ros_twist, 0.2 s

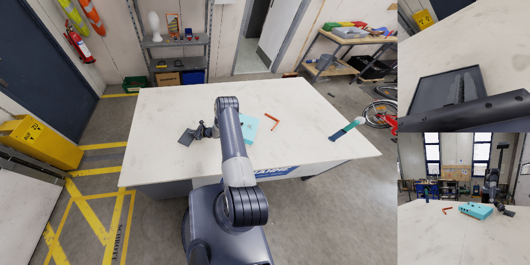R 621 152 17, 44 77 -46, 87 -50 0, 6. Base. Head -6 54. Camera 14 146 843, 58 -6 -81, -10 -99 0

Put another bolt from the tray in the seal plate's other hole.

twist: {linear: {x: 0.000, y: 0.000, z: 0.000}, angular: {x: 0.00, y: 0.00, z: 0.00}}
gripper: {position: 0.005}
cmd_vel: {linear: {x: 0.000, y: 0.000}, angular: {z: 0.00}}
head: {pan: 0.00, tilt: 0.00}
